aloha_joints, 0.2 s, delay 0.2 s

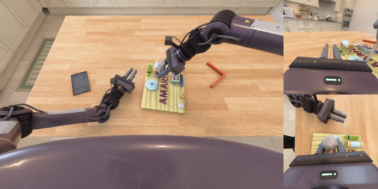R joints 95 50 -105 103 -49 21 59, 489 -82 162, 0 57 -82, 100 0 0, 34. L joints 38 39 -98 89 51 -5 -128, 558 45 80, 87 -50 1, -50 -87 0, 16. Torso joints 705. Base. Head 0 62. Camera 120 -1 637, 47 0 -89, 0 -100 0
[0.668, 0.675, -1.703, 1.559, 0.898, -0.093, -2.232, 0.14, 1.660, 0.867, -1.840, 1.802, -0.847, 0.358, 1.024, 0.31, 0.705, 0.000, 0.000, 0.000, -0.001, 1.082]

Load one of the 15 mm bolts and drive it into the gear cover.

[0.680, 0.691, -1.701, 1.592, 0.890, -0.108, -2.239, 0.14, 1.713, 0.864, -1.885, 1.814, -0.824, 0.377, 1.051, 0.00, 0.696, 0.000, 0.000, 0.000, 0.000, 1.080]
